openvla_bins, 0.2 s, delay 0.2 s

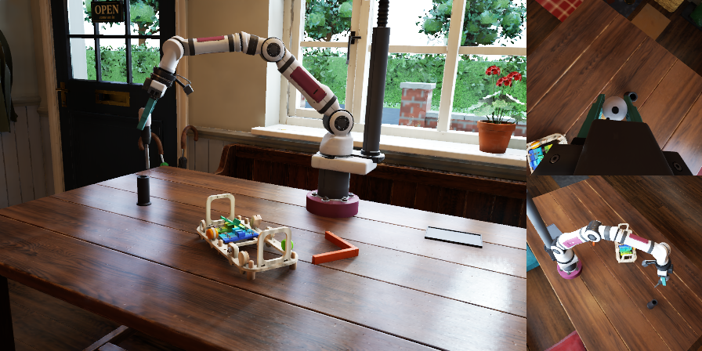R -360 -152 1367, -44 88 18, -10 -24 97, 35. Camera 471, 3 -97 -24

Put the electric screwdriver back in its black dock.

120 147 154 128 135 130 79
